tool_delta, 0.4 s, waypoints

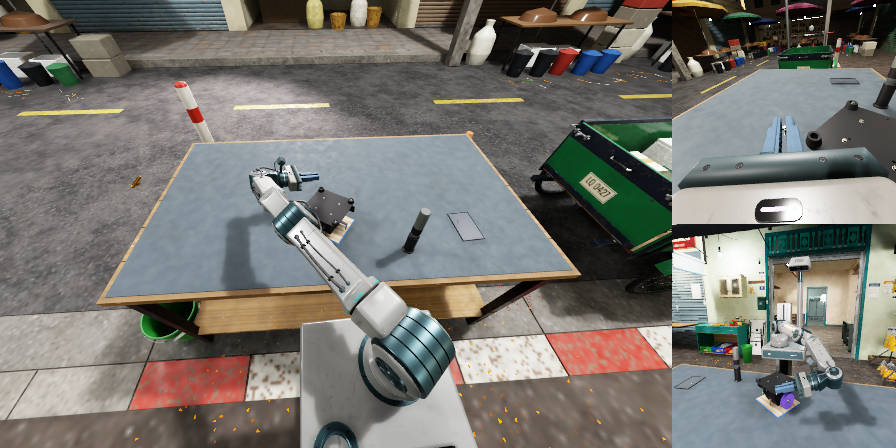R -84 604 733, 92 19 35, 35 -1 -93, 6. Base. Camera 757, 0 78 62, 100 0 0

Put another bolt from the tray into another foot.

R500509501500500500494 B500500500
